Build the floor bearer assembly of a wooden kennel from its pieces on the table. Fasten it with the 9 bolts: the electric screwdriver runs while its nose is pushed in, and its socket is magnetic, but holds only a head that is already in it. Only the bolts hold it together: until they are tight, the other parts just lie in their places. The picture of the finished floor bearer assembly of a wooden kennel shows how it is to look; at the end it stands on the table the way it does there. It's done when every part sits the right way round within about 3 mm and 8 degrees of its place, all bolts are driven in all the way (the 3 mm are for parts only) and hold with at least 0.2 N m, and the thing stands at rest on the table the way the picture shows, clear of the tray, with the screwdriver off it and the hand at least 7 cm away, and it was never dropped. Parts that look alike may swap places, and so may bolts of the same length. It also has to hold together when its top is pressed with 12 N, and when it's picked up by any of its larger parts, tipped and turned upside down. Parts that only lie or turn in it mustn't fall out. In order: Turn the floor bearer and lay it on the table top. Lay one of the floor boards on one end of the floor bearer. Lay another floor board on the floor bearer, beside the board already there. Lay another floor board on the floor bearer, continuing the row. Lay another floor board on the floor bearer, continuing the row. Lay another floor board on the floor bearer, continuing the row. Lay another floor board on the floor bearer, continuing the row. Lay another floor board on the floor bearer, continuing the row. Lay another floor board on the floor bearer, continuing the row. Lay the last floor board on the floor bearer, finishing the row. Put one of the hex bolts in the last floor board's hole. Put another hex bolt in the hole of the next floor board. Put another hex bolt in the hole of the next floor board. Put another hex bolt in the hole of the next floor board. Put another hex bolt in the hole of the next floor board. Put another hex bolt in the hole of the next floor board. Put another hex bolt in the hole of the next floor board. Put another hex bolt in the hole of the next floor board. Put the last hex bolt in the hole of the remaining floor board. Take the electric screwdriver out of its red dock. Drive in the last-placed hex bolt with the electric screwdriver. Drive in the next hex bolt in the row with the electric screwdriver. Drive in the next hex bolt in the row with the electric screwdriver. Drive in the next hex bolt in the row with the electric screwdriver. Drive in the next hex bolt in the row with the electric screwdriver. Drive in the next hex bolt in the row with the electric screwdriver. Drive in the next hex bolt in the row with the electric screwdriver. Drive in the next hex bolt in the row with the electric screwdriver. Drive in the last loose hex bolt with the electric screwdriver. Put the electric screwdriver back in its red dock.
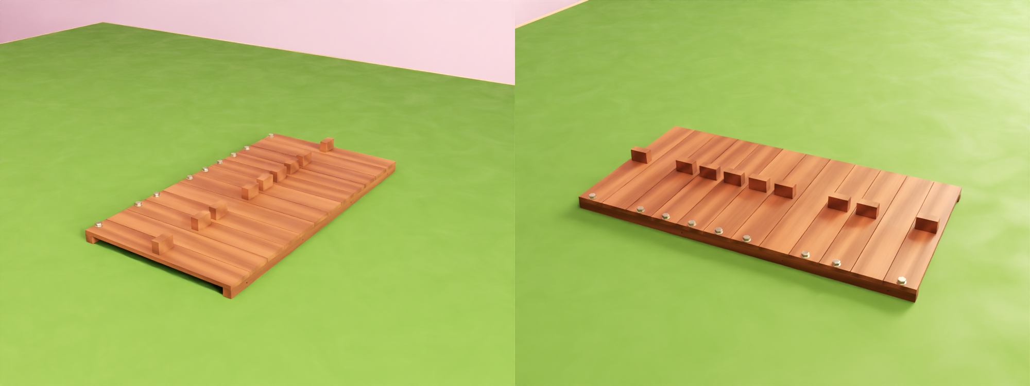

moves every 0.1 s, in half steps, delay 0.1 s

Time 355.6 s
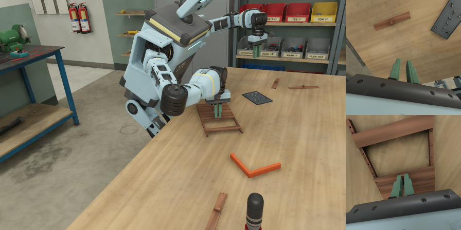C528 R543663551501600499400501494007e493608493 L617627661500600500415500447017e596584734

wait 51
R500506500500500500514
R500506500500500500510
hold
hold
hold
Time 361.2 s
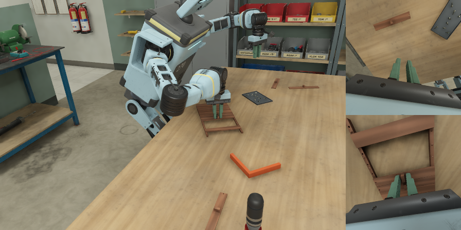C528 R543663551501600499400501494017e493609493 L617627661500600500415500447017e596584734

R500486500
R500466500e505478497
R500440491500496500500
R500424478500490500500
R499424453500480500500
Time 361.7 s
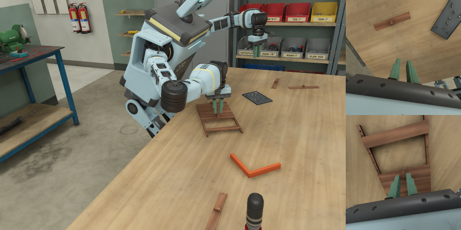C528 R543654550501600499400501492017e493604492 L617627661500600500415500447017e596584734

R500432433500470500500
R498440420500464500500
R498444416500462500500
R498450416501462502500
R500454417501460502500
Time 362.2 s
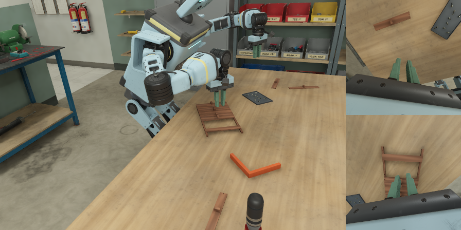C528 R542638533501600500406501466017e480594488 L617627661500600500415500447017e596584734

R500462426500464500500
R500470437500472500500
R499480453498480501500
R501486470498486501500
R500492487
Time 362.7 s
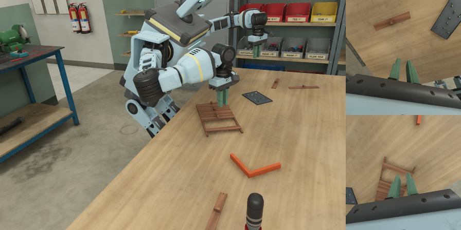C528 R542628514500600500420500440017e472590488 L617627661500600500415500447017e596584734

R500498496500498500500
Re496492500
hold
hold
hold
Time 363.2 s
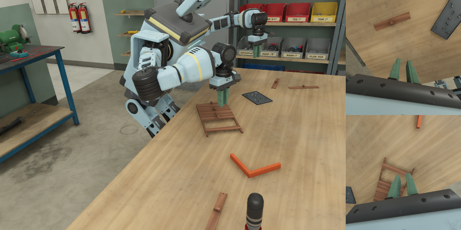C528 R542627513500600500421500438017e471589488 L617627661500600500415500447017e596583734

R500502500 L500500500e502512499
R501510502e506524499 L500510500e504532495
R501526502e509548500 L500526500e506556495
R502540499e509566500 L500540500e508572494
R502552499e509578500 L500554500501500502500e507584492
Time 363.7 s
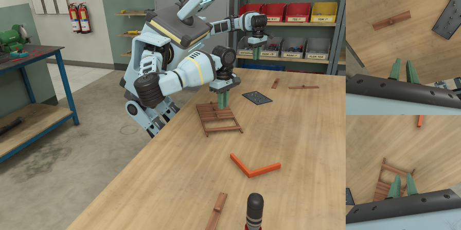C528 R542632513500600500421500438017e472594487 L617631661500600500415500447017e596590733

R500558500e509582500 L500560500e507590492
R500562500e510584497 L500562500e508590494
R500560500e510582497 L500560500e508588494
R500554500e511576495 L502554499e510580493
R500542500e511564495 L500542500e511568495
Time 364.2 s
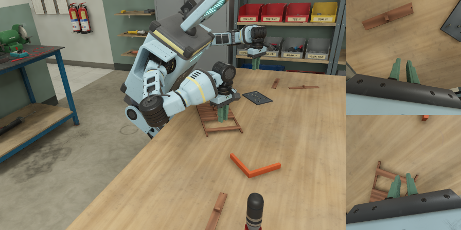C528 R542648513500600500421500438017e474616488 L617647661499600500415499447017e597613731

R500528500e511548495 L500528500499500498500e509552495
R500512500e509530495 Le509536495
hold
hold
hold
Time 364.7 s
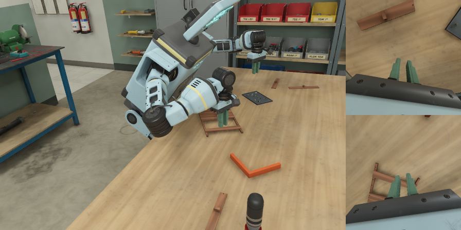C528 R542652513500600500421500438017e476627487 L617651661500600500415500447017e599625730

hold
L500502500
R500502500
hold
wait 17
L513498491500504500500
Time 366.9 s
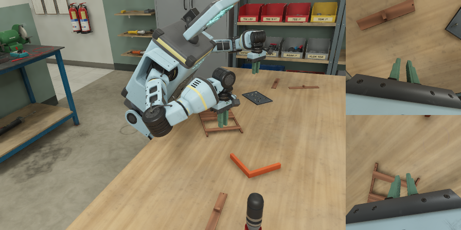C528 R542653513500600500421500438017e476627487 L617652661500600500415500447017e599625730

L535494480500510500505e518492478
L560492467500518500500e528478463
L578488456500524500500e535466451
L590488448500528500500e540460442
L595490445499530498500e537454436
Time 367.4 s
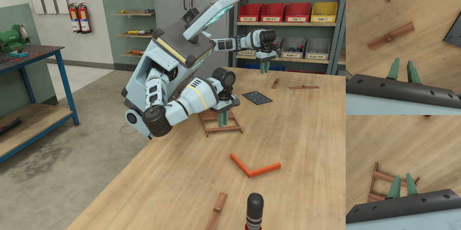C528 R542652513500600500421500438017e476626487 L631650653499600500408499460022e605621722

L596494447501530497500
L597494448501530497503e531478419
L594502447499530498500
L595504445499530498497
L590510448499528498500
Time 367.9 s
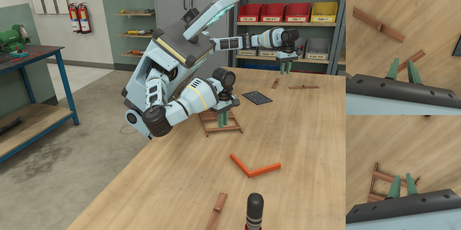C528 R542653513500600500421500438017e476626487 L656648639499600500401499486025e614614702

L584512453499526498500
L576516459501524497500
L567524464501520497500
L549532473499514498500
L523532488
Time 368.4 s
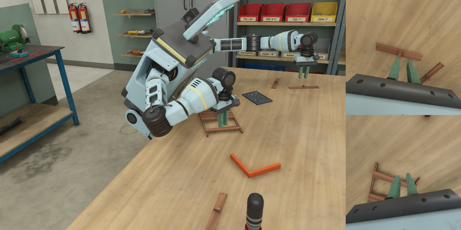C528 R542653513500600500421500438017e476626487 L676653627499600501400499508020e616610675

L505528497
hold
L502504499
hold
hold
